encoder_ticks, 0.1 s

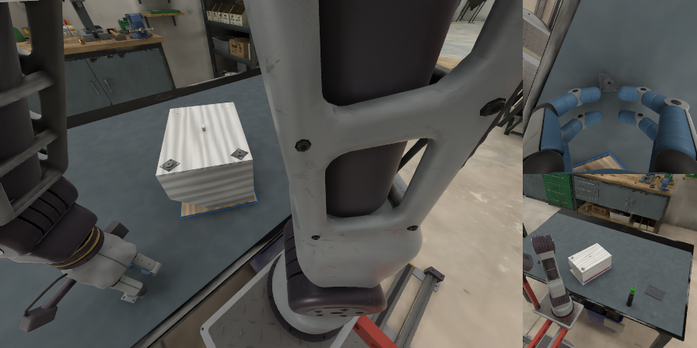R joints -48 8 135 0 37 13, 556 267 24, 0 0 -100, 81 58 0, 21, tips 18 -19 130, 18 18 131, -18 19 131, -18 -19 131. Torso joints 217. Base. Camera 311 138 430, 53 -45 -72, -65 -76 0
1497,2139,3585,2047,2469,2192,21,18,-19,130,18,18,131,-18,19,131,-18,-19,131,217,0,0,2048

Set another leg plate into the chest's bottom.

1497,2142,3586,2046,2465,2192,21,18,-19,131,18,18,131,-18,19,131,-18,-18,131,217,0,0,2048
